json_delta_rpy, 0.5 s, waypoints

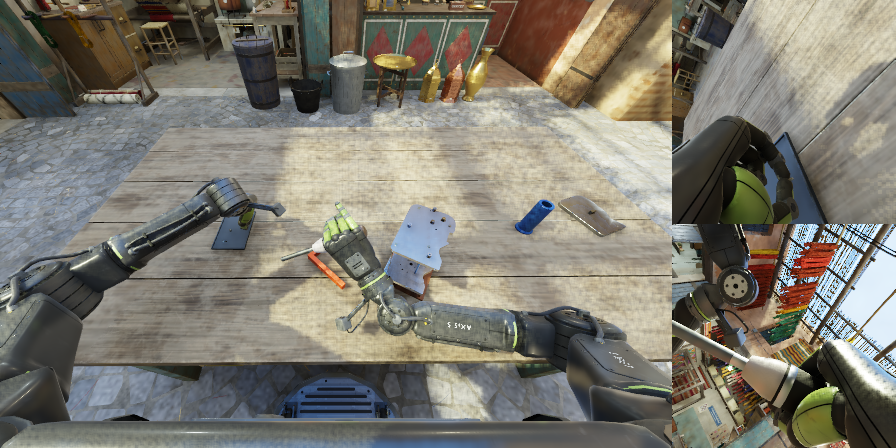R 439 10 167, 95 26 -15, -2 55 84, 0, tips 15 43 122, 21 49 125, 4 44 121, -12 47 122, -27 89 109. L 547 260 42, -4 28 -96, -100 -1 4, 0, tips 18 -39 106, 20 -51 108, 6 -45 63, -10 -43 56, -22 -41 51. Base. Head 0 50. Camera 99 1 574, 64 0 -77, 0 -100 0

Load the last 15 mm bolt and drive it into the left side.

{"right": {"position": {"x": 0.1, "y": -0.3, "z": 0.3}, "rotation": {"roll": 0.0, "pitch": 0.3, "yaw": 0.0}, "thumb": {"thumb_x": 3.8, "thumb_y": 20.4, "thumb_z": -8.4}, "index": {"index_x": -3.0, "index_y": -27.1, "index_z": -15.0}, "middle": {"middle_x": 0.2, "middle_y": -0.8, "middle_z": -0.5}, "ring": {"ring_x": -0.1, "ring_y": 0.2, "ring_z": 0.1}, "little": {"little_x": 0.3, "little_y": 0.1, "little_z": 0.2}}, "left": {"position": {"x": -10.7, "y": -5.9, "z": 3.6}, "rotation": {"roll": 2.9, "pitch": 1.7, "yaw": -9.8}, "thumb": {"thumb_x": 0.6, "thumb_y": -4.0, "thumb_z": -1.7}, "index": {"index_x": 0.7, "index_y": 4.1, "index_z": -2.6}, "middle": {"middle_x": 0.0, "middle_y": 0.0, "middle_z": 0.4}, "ring": {"ring_x": -0.1, "ring_y": -0.2, "ring_z": -0.2}, "little": {"little_x": 0.8, "little_y": 0.1, "little_z": 0.1}}, "base": {"forward": 0.0, "left": 0.1, "turn_left": 0.0}}
